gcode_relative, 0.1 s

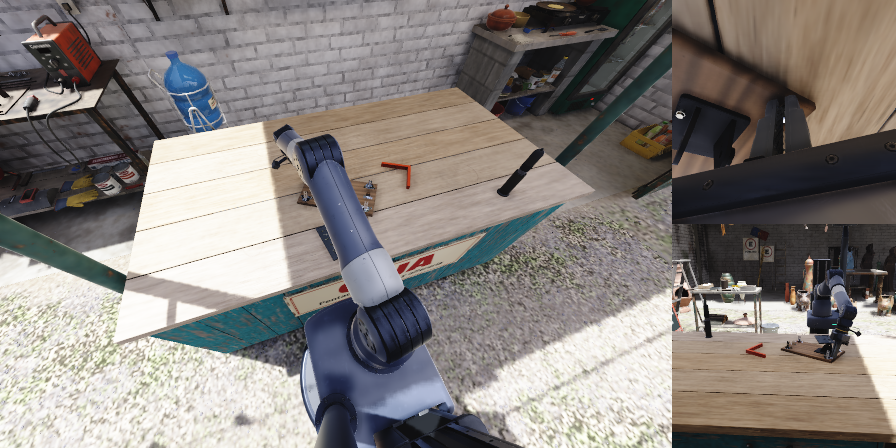R 730 27 790, 10 -26 -96, 93 36 0, 6. Base. Camera 10 132 1469, 54 -18 -82, -31 -95 0

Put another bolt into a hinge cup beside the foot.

G91 G1 X1.0 Y-0.3 Z0.1 A0.0 B0.0 C0.0 S0.1
